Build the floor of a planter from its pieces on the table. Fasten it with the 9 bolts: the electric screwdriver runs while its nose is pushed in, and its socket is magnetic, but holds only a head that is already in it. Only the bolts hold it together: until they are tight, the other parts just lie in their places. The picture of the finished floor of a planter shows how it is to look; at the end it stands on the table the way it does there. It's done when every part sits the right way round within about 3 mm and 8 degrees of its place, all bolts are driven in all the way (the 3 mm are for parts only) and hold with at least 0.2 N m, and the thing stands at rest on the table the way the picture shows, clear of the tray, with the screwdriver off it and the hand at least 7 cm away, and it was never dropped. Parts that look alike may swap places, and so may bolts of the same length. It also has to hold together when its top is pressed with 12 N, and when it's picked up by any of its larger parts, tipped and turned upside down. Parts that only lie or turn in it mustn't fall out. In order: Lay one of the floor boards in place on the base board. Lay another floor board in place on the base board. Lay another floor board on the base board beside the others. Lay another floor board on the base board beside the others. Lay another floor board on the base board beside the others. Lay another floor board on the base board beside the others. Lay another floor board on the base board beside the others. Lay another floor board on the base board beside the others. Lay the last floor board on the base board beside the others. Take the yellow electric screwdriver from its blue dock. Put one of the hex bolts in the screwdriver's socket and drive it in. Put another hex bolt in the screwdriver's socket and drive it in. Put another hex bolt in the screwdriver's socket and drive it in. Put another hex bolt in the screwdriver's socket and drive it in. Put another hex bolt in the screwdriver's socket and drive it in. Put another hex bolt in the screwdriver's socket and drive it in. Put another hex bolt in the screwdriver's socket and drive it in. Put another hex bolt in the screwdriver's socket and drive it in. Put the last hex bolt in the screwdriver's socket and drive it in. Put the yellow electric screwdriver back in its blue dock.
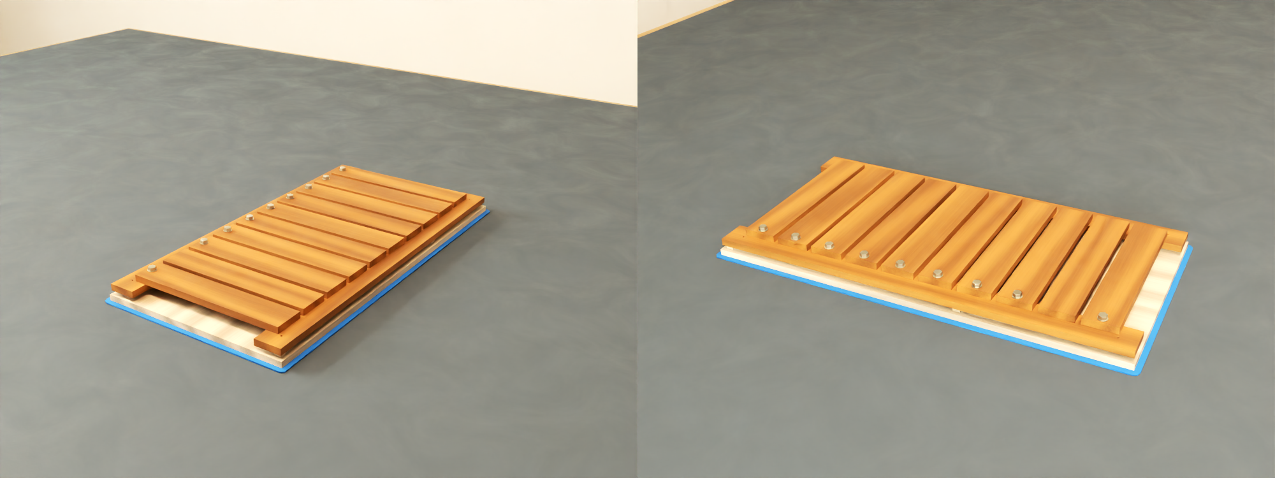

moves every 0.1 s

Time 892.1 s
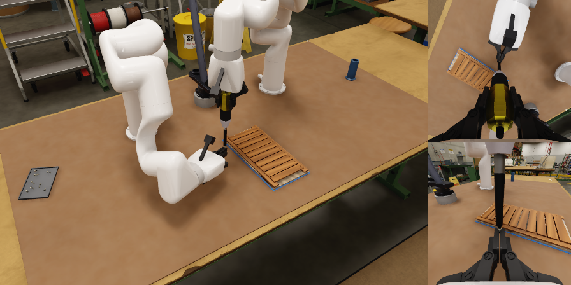C540 R501707476555518582583500444002e442612483 L503659478499600502406498534033e550605572

R500496501
R500498500
hold
L500500500
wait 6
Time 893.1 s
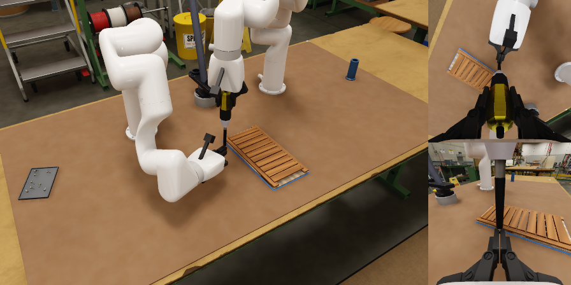C540 R501706476555518582583500444002e442611484 L503659478499600501406498534033e550605572

L500500500500506499500
L500500500500516499500
R501499500 L500500500500524500500
L500500500500527500500
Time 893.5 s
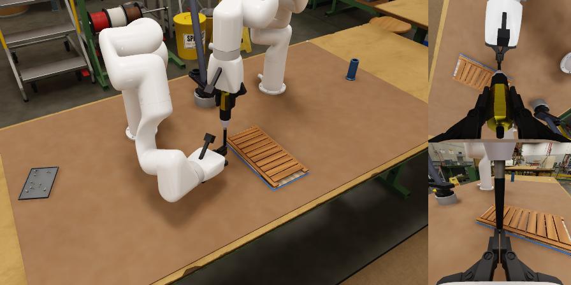C540 R501706476555518582583500444002e442611484 L503659478499600502415499552033e550606572

L499499501500527500500
L499499501500528500500
R500499500 L500499501500527500500
L500499501500527500500
